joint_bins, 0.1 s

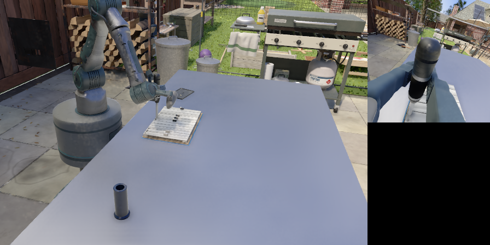R joints 33 25 121 54 94 28, 409 -7 165, 0 97 -26, 100 0 -1, 26. Torso joints 6. Base. Camera 831 -1269 668, -21 87 -45, 97 26 4

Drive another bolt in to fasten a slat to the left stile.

128 128 128 128 128 128 0 128 128 128 128
